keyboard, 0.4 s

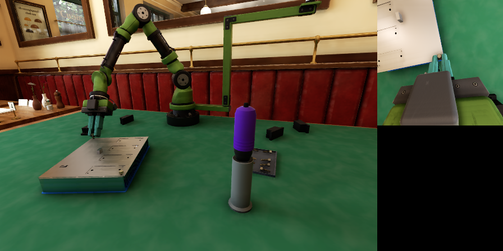R -351 225 634, -4 84 -54, -100 0 6, 11. Camera 283, -1 31 95, 100 4 0

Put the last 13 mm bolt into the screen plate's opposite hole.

> f4 x11
